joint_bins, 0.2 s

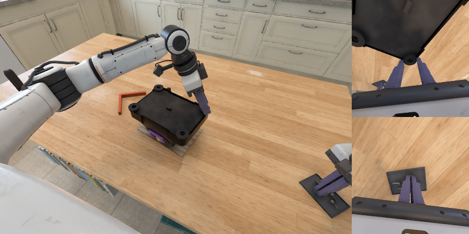R joints 62 47 -74 83 72 -84 95, 507 -298 15, -1 0 -100, 87 50 -1, 4. L joints 69 35 -63 83 79 -78 -19, 584 123 144, 20 -37 -91, 88 48 0, 39. Torso joints 348. Base. Head 25 47. Camera 142 34 556, 62 29 -73, 42 -91 0

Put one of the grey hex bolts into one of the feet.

128 128 128 128 128 128 128 1 128 128 128 128 128 128 128 0 128 128 128 128 128 128
